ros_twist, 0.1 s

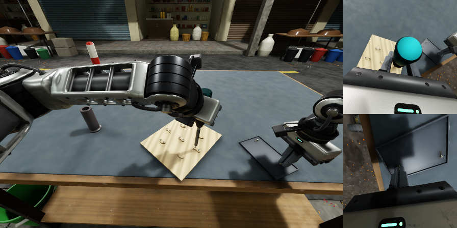R 376 -340 15, 0 0 -100, 97 23 0, 2. L 423 -69 153, 58 -41 -71, -57 -82 0, 35. Base. Camera 127 4 379, 79 4 -61, 5 -100 0

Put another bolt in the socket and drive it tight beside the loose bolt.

right_twist: {linear: {x: 0.000, y: 0.000, z: 0.000}, angular: {x: 0.00, y: 0.00, z: 0.00}}
right_gripper: {position: 0.004}
left_twist: {linear: {x: -0.001, y: 0.001, z: -0.018}, angular: {x: 0.00, y: 0.00, z: 0.00}}
left_gripper: {position: 0.000}
cmd_vel: {linear: {x: 0.000, y: 0.000}, angular: {z: 0.00}}
